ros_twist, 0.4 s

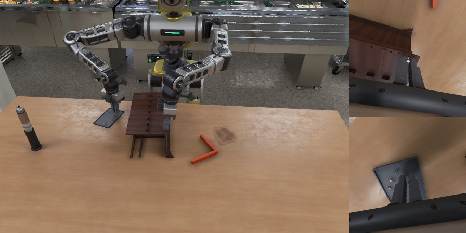R 298 -288 29, 0 0 -100, 37 93 0, 7. L 581 18 180, 3 -15 -99, 99 15 0, 6. Base. Camera 1437 143 888, -79 -8 -61, -9 100 -1

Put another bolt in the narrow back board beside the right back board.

right_twist: {linear: {x: 0.004, y: 0.000, z: -0.034}, angular: {x: 0.00, y: 0.00, z: 0.00}}
right_gripper: {position: 0.009}
left_twist: {linear: {x: 0.000, y: 0.000, z: -0.011}, angular: {x: -0.02, y: 0.00, z: 0.00}}
left_gripper: {position: 0.000}
cmd_vel: {linear: {x: 0.000, y: 0.000}, angular: {z: 0.000}}
